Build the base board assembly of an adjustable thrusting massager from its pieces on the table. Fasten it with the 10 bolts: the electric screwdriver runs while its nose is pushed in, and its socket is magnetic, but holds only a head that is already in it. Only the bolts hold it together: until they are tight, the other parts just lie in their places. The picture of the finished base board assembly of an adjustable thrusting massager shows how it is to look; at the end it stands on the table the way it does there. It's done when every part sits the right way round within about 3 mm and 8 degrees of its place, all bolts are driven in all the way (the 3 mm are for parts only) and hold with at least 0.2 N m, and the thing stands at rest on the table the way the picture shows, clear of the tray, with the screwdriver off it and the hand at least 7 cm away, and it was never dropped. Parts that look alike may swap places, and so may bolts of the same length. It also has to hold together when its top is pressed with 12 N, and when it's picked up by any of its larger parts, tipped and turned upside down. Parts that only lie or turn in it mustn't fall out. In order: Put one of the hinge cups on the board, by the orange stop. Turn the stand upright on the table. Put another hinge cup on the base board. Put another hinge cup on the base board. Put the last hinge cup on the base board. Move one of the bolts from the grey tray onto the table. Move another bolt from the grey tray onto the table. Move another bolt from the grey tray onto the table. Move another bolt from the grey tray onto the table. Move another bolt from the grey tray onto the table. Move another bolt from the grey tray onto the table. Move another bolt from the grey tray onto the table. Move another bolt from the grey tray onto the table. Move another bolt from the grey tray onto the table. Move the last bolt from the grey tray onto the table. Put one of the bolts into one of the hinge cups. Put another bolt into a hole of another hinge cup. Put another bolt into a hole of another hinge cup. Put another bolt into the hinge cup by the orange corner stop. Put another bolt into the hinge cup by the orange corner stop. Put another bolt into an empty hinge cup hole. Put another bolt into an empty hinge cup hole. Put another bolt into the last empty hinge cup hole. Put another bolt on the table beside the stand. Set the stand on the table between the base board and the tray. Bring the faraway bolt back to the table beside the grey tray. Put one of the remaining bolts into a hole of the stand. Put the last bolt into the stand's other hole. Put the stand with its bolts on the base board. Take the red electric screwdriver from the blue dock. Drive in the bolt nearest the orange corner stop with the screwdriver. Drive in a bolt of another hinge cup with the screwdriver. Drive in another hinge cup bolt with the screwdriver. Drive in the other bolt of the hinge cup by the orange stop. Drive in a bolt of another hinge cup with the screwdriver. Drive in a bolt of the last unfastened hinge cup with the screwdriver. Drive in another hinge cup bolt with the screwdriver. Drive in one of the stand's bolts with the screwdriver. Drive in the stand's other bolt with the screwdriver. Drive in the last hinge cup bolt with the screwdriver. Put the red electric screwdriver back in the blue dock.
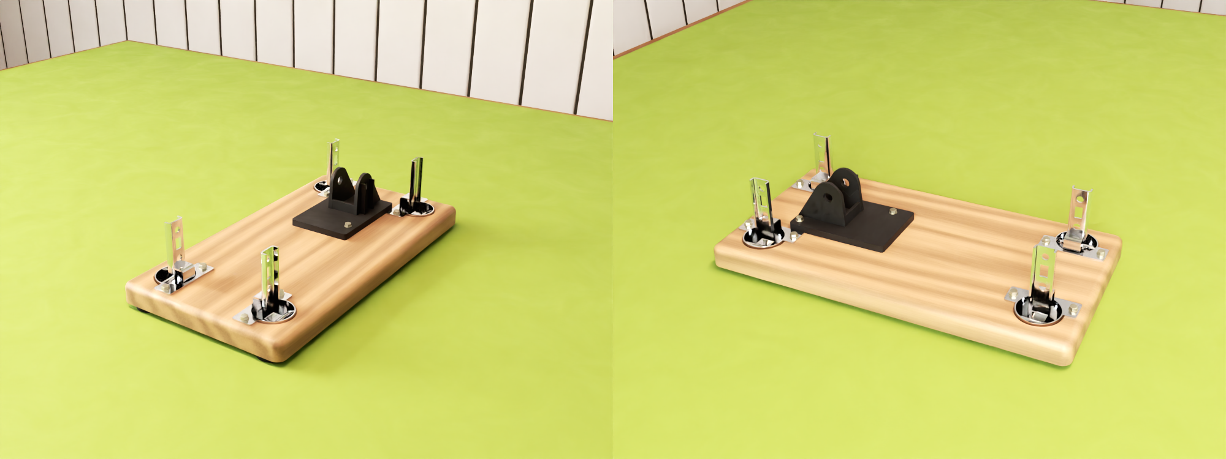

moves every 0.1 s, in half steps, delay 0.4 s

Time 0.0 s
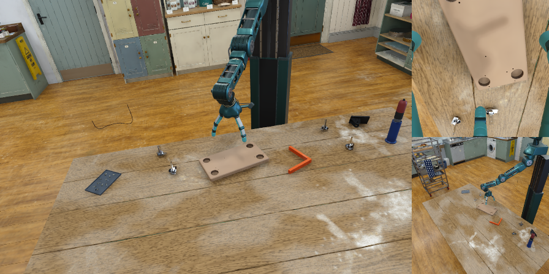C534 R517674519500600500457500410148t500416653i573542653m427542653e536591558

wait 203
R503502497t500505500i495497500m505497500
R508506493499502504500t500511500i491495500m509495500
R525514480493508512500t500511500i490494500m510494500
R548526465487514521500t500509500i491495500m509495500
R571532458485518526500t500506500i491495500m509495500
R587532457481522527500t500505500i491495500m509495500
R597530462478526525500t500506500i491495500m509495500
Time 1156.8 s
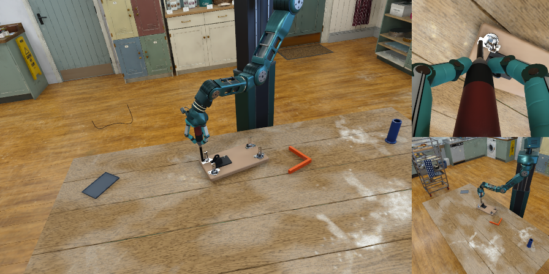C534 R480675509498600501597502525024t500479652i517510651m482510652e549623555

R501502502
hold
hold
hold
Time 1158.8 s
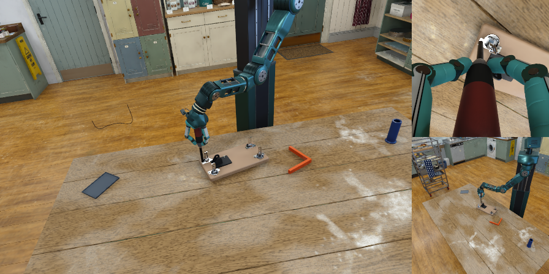C534 R480677509498600501597502525024t500479652i516510651m482510652e549623555

hold
hold
R500514500
hold
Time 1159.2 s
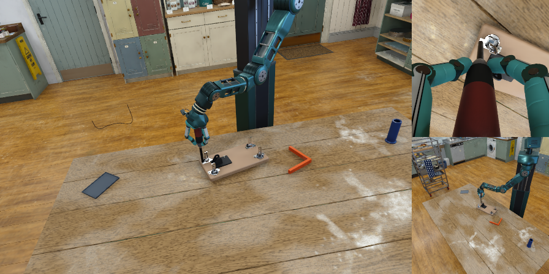C534 R480677509498600501597502525024t500479652i516510651m482510652e549623555

hold
hold
R501514502
hold
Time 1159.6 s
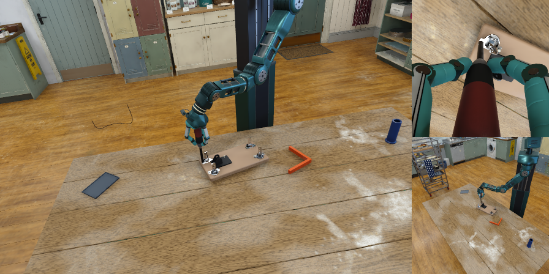C534 R480677509498600501597502525024t500479652i516510651m482510652e549623555

R502514501
hold
hold
R501514502
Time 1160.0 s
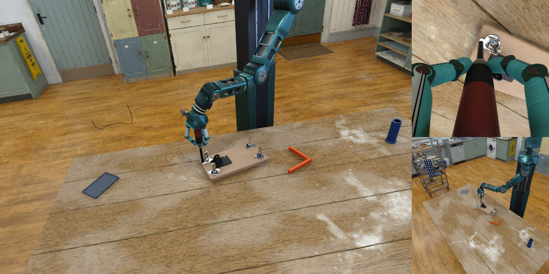C534 R480677509498600501597502525024t500479652i516510651m482510652e549622555

hold
R501514502
hold
hold
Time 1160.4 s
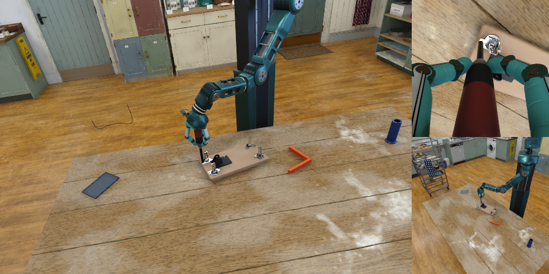C534 R480677509498600501597502525024t500479652i516510651m482510652e549623555

R502514499
hold
R502514501
hold
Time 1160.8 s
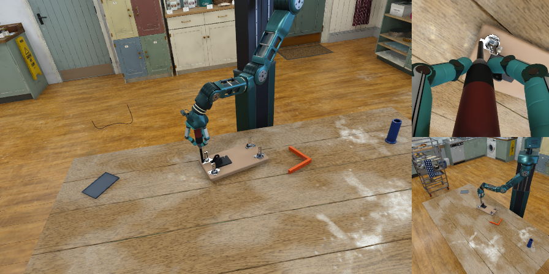C534 R480678509498600501597502525024t500479652i516510651m482510652e549623555

R501514502
hold
hold
hold
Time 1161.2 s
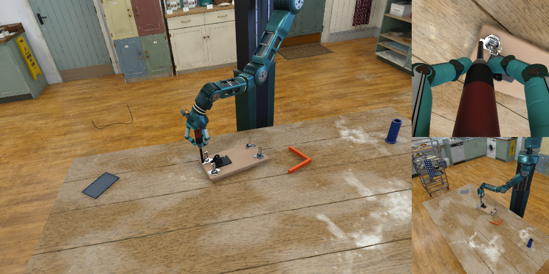C534 R480678509498600501597502525024t500479652i516510651m482510652e549623555

hold
hold
hold
R502510501
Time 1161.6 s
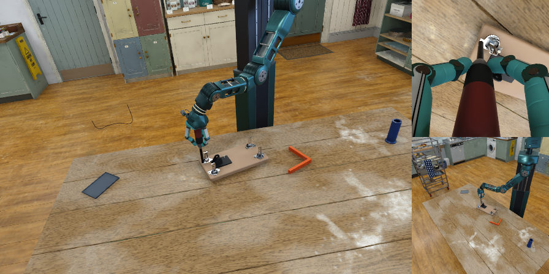C534 R480678509498600501597502526024t500479652i516510651m482510652e549623555

R502504501
R500500500
R500498500
R501498502
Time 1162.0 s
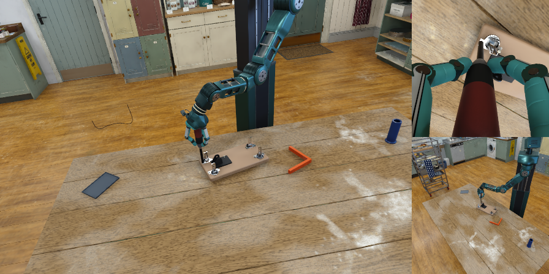C534 R480678509498600501597502525024t500479652i516509651m482510652e549623555

R501498502
R500494500
R500492500
R500486500
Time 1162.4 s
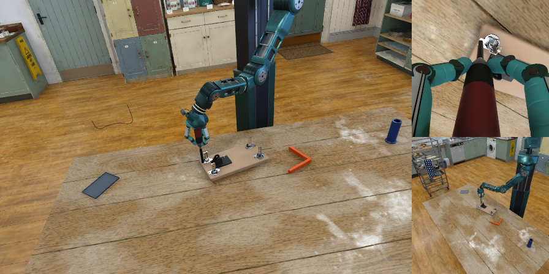C534 R480677509498600501597502525024t500479652i516509651m482510652e549623555

R500482500
R500486500
hold
hold
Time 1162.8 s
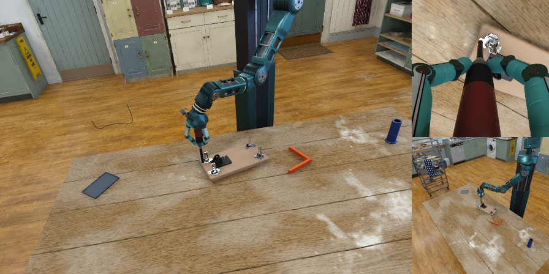C534 R480677509498600501597501525024t500479652i516509651m482510652e549623555

hold
hold
hold
hold
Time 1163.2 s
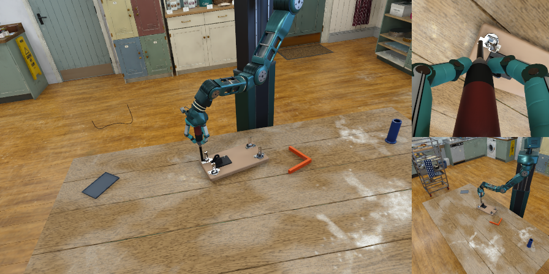C534 R480674509498600501597502525024t500479652i516510651m482510652e549623555

hold
hold
hold
hold
hold
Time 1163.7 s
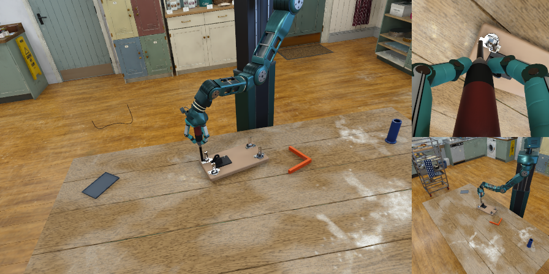C534 R480675509498600501597502525024t500479652i516510651m482510652e549623555

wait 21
R502492501
R502484501
R502472499
R500458500
R500452500
R502454501
R511460503
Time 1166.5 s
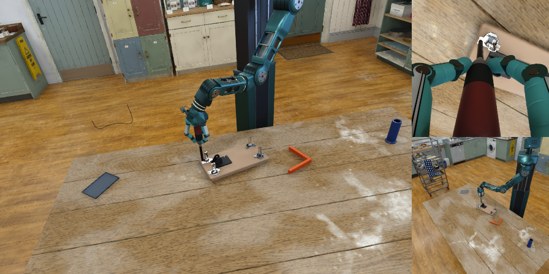C534 R480673509498600501597502525024t500479652i516510651m482510652e549623555

R523470506
R536486510
R548500513500500500500
R543510512
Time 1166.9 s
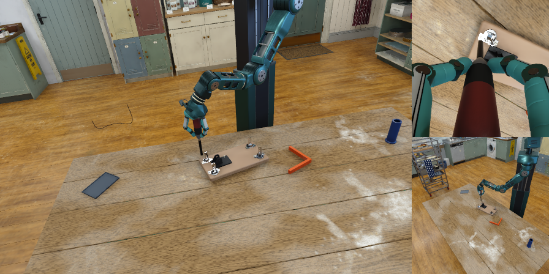C534 R480664509498600501597502525024t500479652i516510651m482510652e548622554

R530514508
R514518506
R505524503
R502528501
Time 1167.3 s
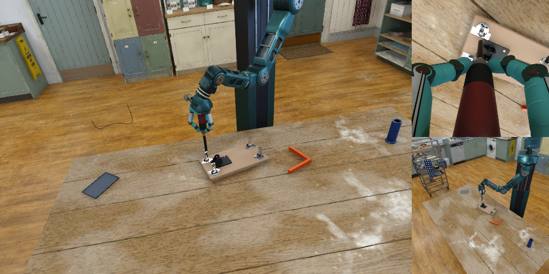C534 R488661511497600501597502525024t500479652i516510651m482510652e553626556

R501528502
R501522502
R501512502
R500504500
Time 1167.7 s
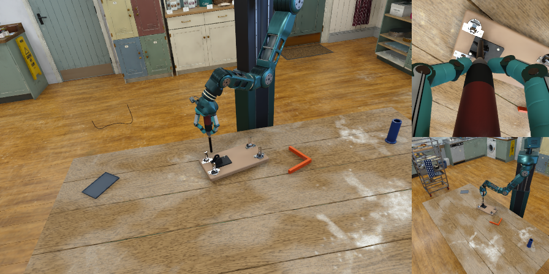C534 R492665512498600501597502525024t500479652i516510651m482510652e557628559

hold
R500498500
hold
hold
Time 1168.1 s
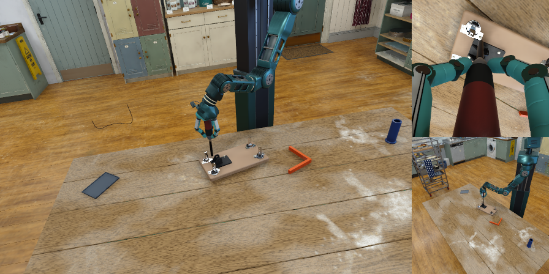C534 R492670512498600501597502525024t500479652i516510651m482510652e558629559

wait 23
R501500502
R495508506
R490516509
R494514506
R498508501498500501500
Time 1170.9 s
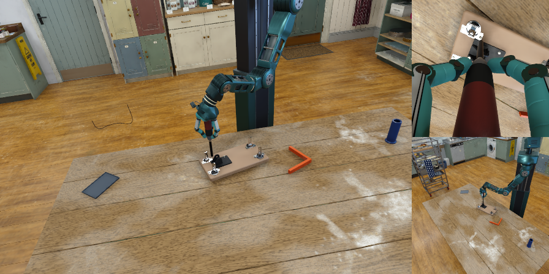C534 R492671512498600501597502525024t500479652i516510651m482510652e558629560

R502506499
R502504499
R502504499
R502504499
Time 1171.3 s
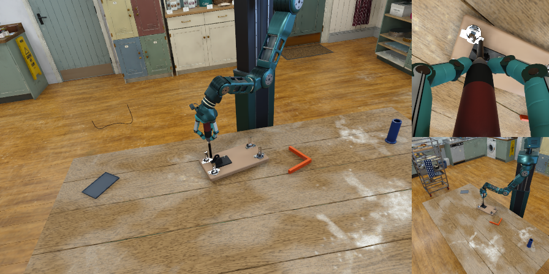C534 R490674514498600501597502525024t500479652i516510651m482510652e557630560

R502504499
R502506499
hold
R500506500
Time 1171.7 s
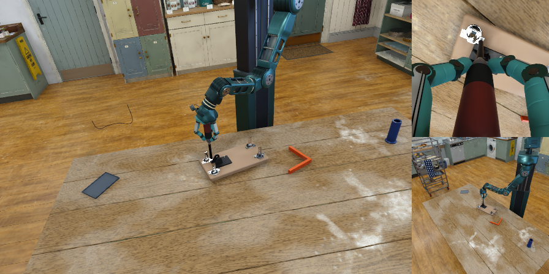C534 R491675513498600500597502525024t500479652i516510651m482510652e558630561

hold
hold
hold
hold
R502508501
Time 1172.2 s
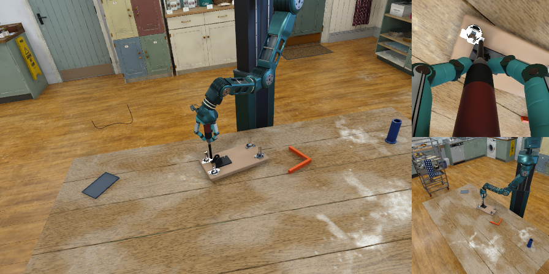C534 R491675513497600500597502525024t500479652i516510651m482510652e558630561

R502510501
R502512501
R502512501
R502512499
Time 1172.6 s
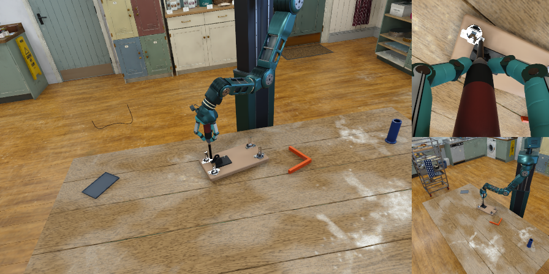C534 R491675513497600500597502525024t500479652i516510651m482510652e558630560

R502514499
hold
R502514499
hold
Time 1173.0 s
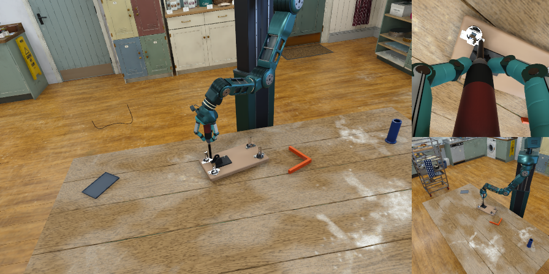C534 R490676514497600501597503525024t500479652i517510651m482510652e558630561

hold
R501512502
hold
R501514502
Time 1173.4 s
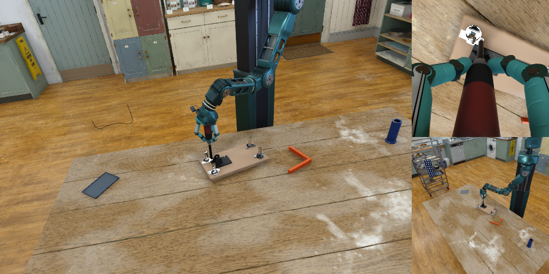C534 R491677513497600500597502525024t500479652i516510651m482510652e558630561

R500514500
hold
hold
R502516501
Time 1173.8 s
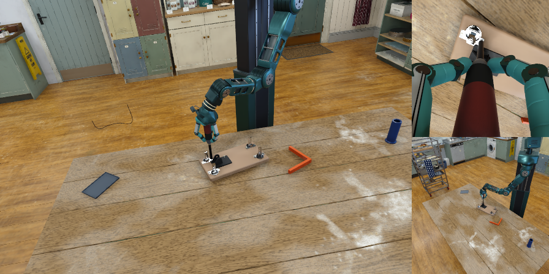C534 R491677513497600500597502525024t500479652i516510651m482510652e558630561

hold
hold
R500514500
hold
